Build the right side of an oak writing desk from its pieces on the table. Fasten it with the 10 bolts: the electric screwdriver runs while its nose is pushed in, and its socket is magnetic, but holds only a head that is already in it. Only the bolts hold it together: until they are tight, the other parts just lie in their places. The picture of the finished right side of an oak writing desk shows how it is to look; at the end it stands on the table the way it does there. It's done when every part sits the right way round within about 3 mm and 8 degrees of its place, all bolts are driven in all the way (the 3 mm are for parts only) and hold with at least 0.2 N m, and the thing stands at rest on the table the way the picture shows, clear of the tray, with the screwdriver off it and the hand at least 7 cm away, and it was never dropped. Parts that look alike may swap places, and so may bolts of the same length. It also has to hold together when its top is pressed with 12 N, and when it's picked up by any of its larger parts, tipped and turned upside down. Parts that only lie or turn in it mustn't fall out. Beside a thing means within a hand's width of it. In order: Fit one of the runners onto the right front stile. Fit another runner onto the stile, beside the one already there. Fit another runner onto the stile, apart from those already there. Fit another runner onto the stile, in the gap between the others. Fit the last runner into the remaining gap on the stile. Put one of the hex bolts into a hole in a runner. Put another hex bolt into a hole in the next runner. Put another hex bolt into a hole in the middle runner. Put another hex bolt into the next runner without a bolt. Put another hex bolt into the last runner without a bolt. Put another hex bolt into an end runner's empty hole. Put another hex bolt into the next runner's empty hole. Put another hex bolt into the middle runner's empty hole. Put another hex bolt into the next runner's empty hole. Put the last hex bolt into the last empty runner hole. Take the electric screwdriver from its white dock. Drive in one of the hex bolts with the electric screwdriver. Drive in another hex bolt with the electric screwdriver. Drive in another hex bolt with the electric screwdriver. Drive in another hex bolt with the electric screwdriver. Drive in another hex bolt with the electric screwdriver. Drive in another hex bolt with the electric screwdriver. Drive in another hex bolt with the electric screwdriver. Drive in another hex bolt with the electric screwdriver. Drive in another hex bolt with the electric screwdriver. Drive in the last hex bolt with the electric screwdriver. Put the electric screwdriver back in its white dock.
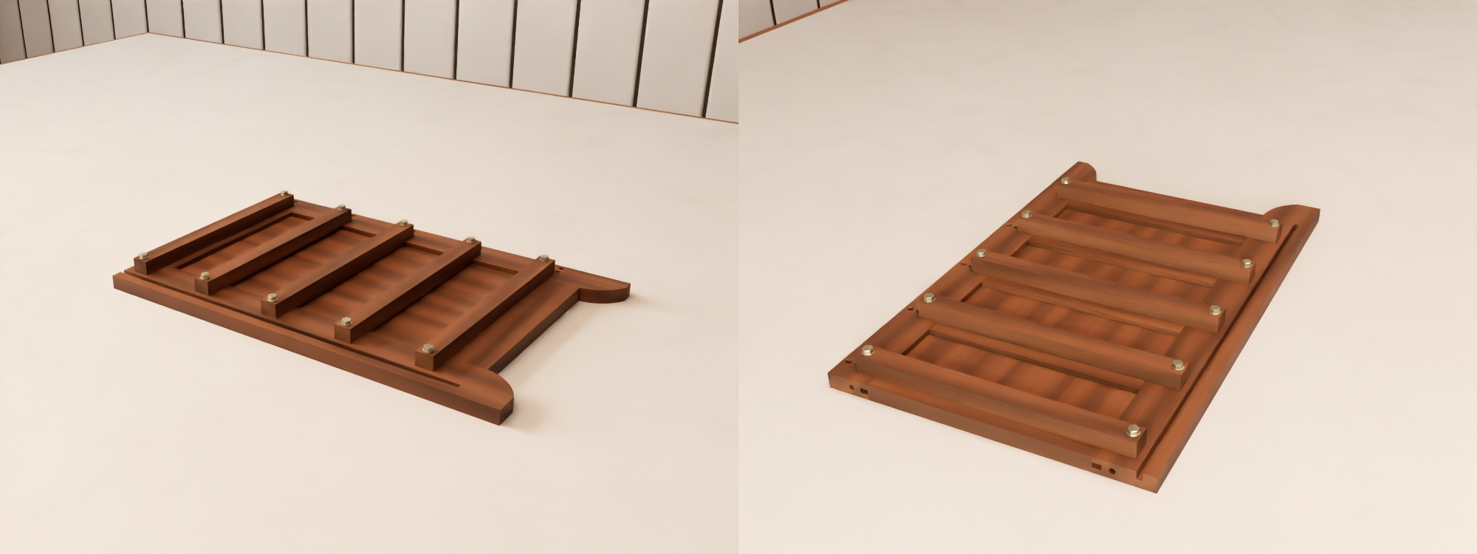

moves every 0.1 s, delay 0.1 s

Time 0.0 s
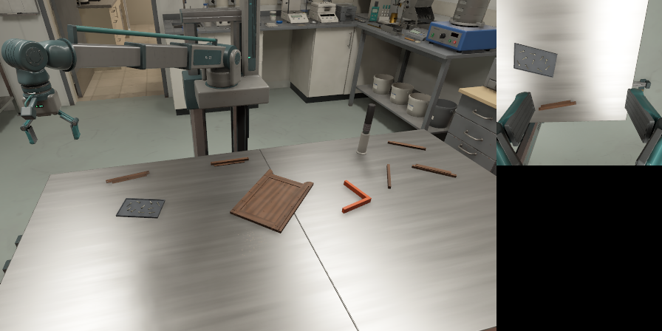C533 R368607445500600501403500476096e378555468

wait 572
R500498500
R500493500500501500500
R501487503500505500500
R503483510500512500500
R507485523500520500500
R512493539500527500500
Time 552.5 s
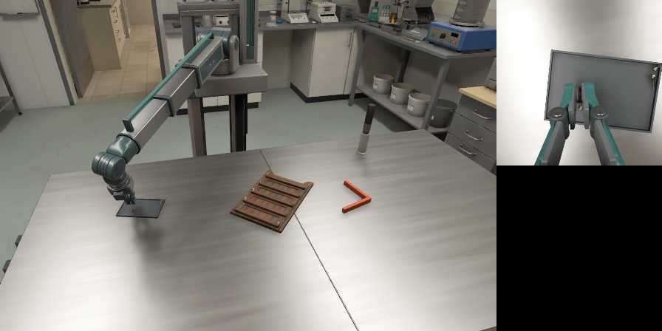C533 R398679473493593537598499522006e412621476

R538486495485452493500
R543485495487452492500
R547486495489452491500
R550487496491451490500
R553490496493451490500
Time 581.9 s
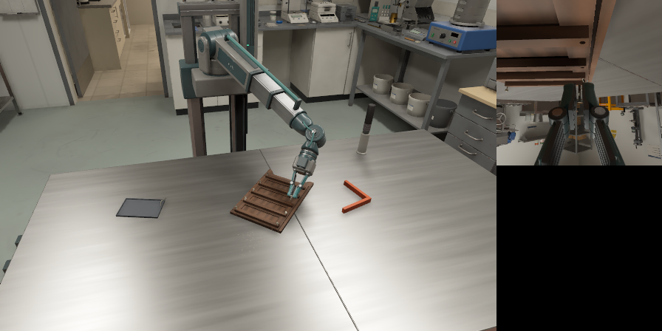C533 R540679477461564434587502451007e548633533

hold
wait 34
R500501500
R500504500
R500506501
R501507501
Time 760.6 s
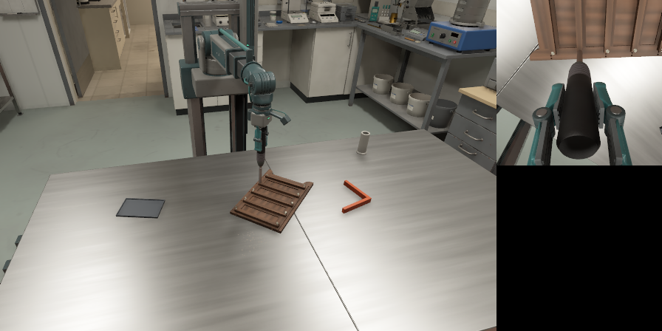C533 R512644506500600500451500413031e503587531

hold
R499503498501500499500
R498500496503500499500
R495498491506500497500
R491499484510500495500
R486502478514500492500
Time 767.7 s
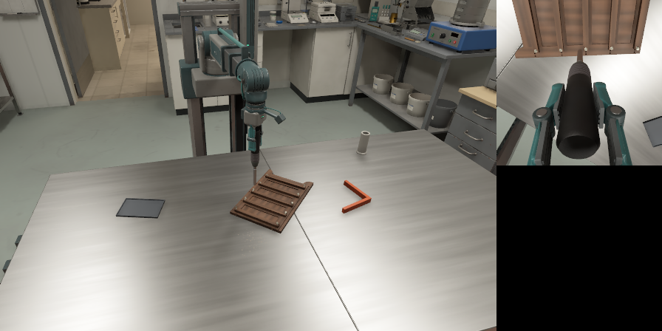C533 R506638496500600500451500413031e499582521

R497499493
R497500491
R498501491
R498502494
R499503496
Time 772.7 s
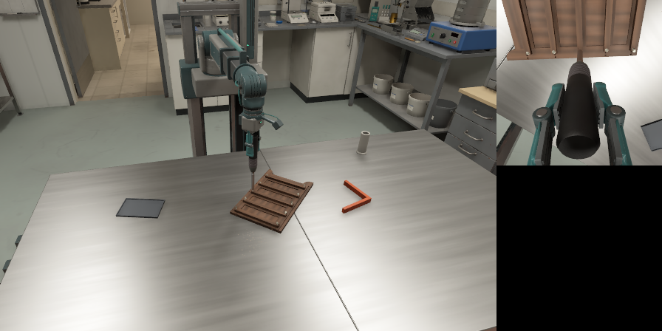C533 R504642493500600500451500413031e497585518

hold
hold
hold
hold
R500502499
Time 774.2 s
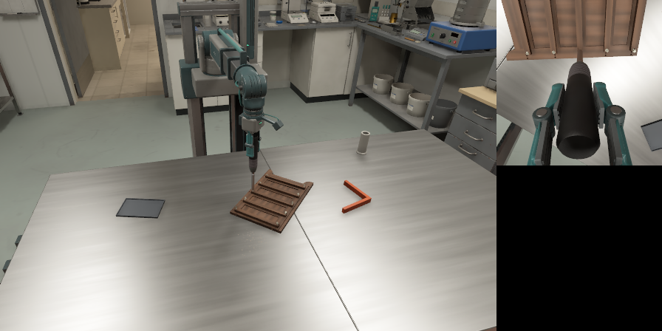C533 R504643493500600500451500413031e497586518

hold
hold
hold
hold
hold
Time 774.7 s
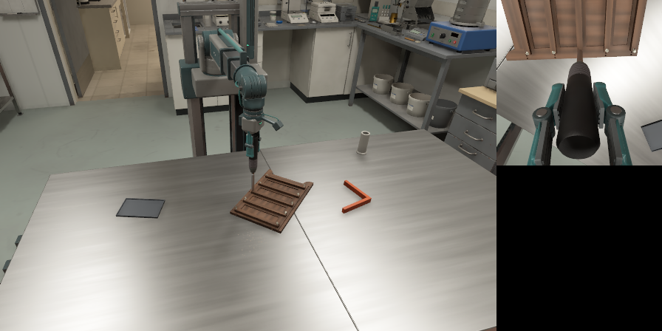C533 R504643493500600500451500413031e497586518

hold
R500503500
hold
R500504500
hold
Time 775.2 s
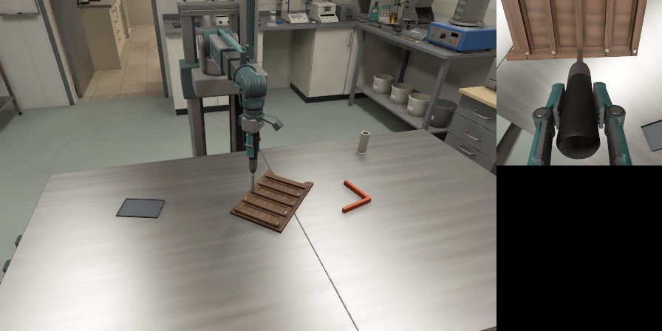C533 R504643493500600500451500413031e497586518

hold
hold
hold
R501504499
hold
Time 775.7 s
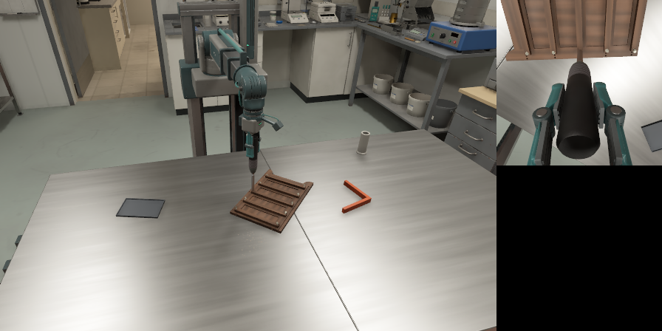C533 R504643493500600500451500413031e497586518

R500503499
hold
R500503500
hold
hold
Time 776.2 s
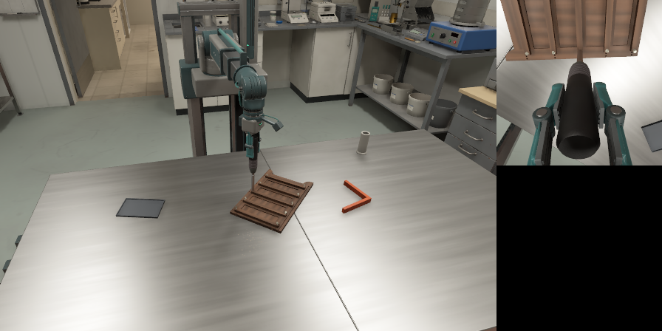C533 R504643493500600500451500413031e497586518

hold
hold
hold
hold
hold
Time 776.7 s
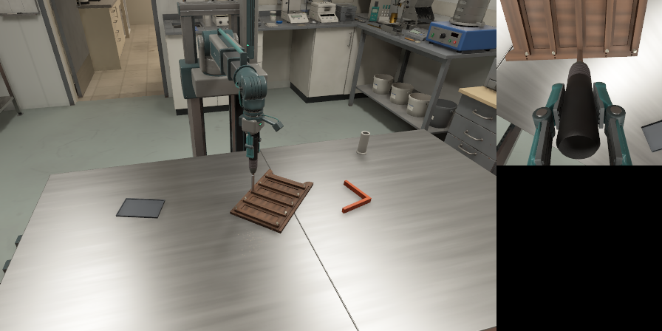C533 R504643493500600500451500413031e497587518

R500503500
hold
R500504500
hold
hold
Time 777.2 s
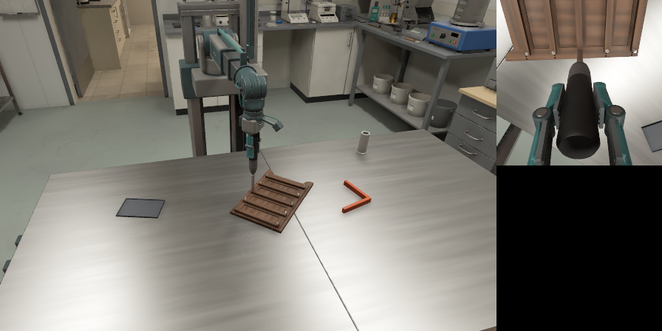C533 R504644493500600500451500413031e497587518

hold
hold
hold
R500503500
R500504500
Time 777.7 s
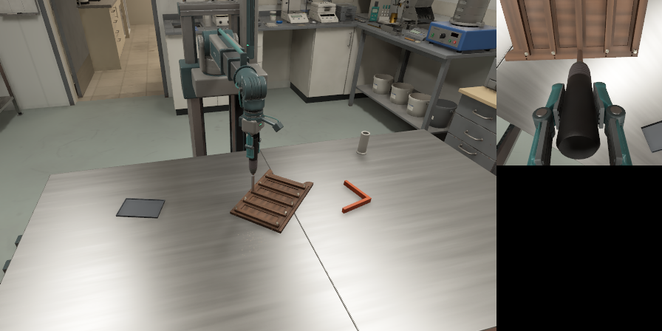C533 R504644493500600500451500413031e497587518

hold
hold
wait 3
R500504500
hold
hold
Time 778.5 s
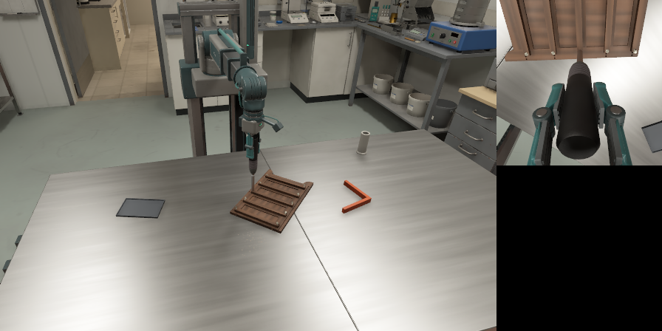C533 R504644493500600500451500413031e497587518

R500504500
hold
R500505500
hold
hold
hold
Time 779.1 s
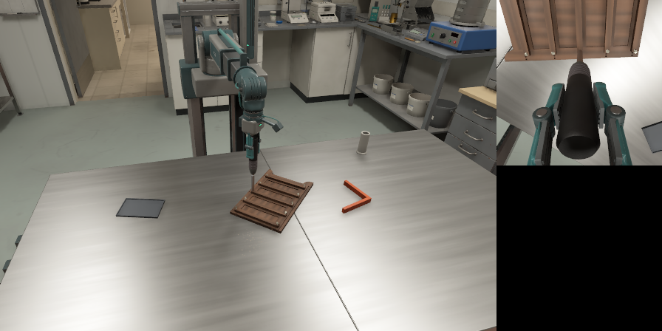C533 R504644493500600500451500413031e497587518

hold
hold
hold
hold
hold
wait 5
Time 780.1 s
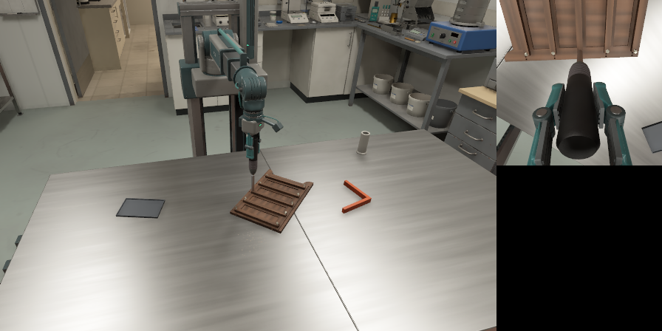C533 R504644493500600500451500413031e497587518

hold
hold
hold
hold
hold
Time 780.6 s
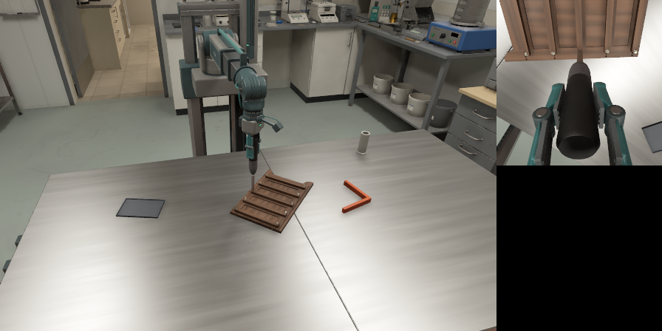C533 R504644493500600500451500413031e497587518

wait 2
R499504499501500500500
R498501497502500499500
R495499492505500497500
R492500486510500495500
R488502479514500492500
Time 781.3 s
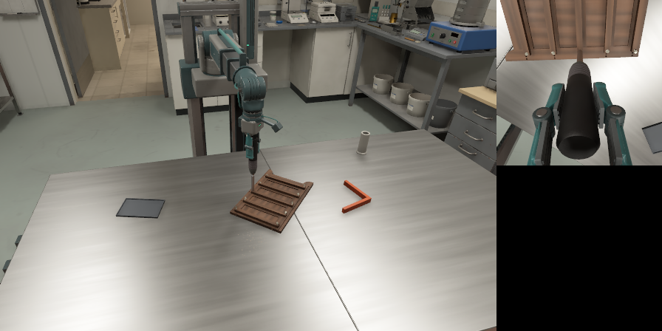C533 R504644492502600503451503413031e495587514

R486505473517500491500
R484507470519500489500
R483508469520500489500
R484509470519500489500
R485509474517500490500
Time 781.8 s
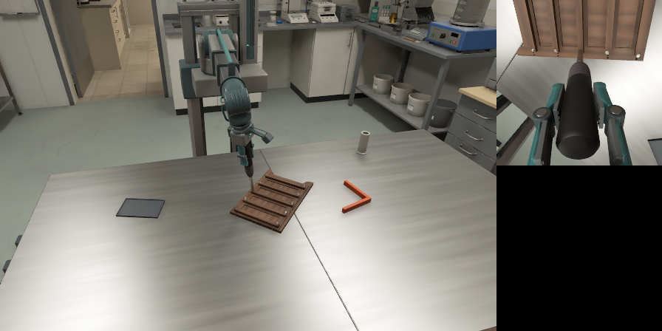C533 R498645482516595527453531417031e484591489

R488508479513500492500
R492504486508500495500
R496498493
R500491499499500500500
R503485505495500503500
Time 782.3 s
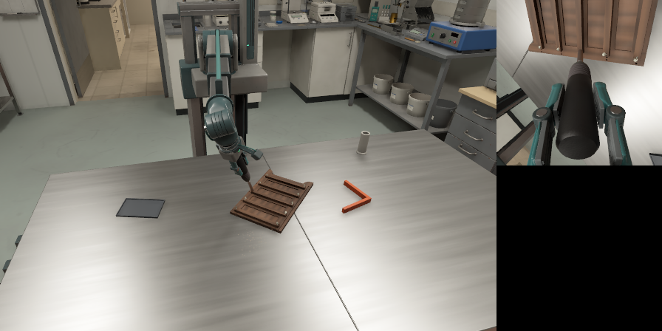C533 R494647475523588541457547423031e478595478

R505480509490500506500
R507479513486500508500
R508481515484500509500
R508484515483500510500
R508489513483500510500
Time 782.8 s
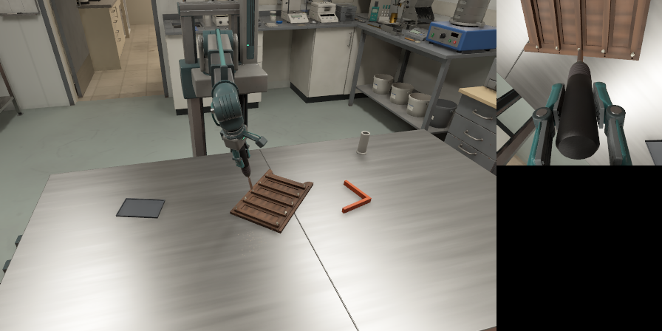C533 R496640479515595527453531417031e485585491

R507492511483500510500
R506495509483500509500
R504497506485500508500
R502500504489500506500
hold
